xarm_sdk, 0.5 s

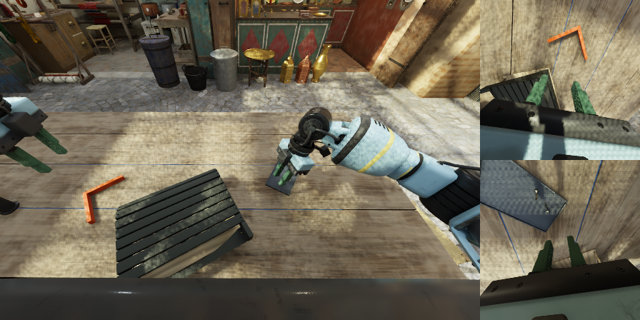R 493 -133 90, -14 26 -95, -95 -31 5, 28. L 434 438 256, 0 0 -100, 100 6 0, 46. Base. Head 0 50. Camera 194 0 537, 64 0 -77, 0 -100 0
right.set_servo_cartesian([493.0, -133.3, 89.9, 176.8, 17.1, -72.8])
right.set_gripper_position(218)
left.set_servo_cartesian([433.7, 437.5, 256.3, 179.8, 0.0, 93.5])
left.set_gripper_position(353)
base.move(0.0, 0.0, 0.0)
head.move(0.1, 50.1)

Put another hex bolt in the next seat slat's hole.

right.set_servo_cartesian([517.4, -174.1, 39.0, 179.6, 0.0, -74.9])
head.move(0.0, 50.1)
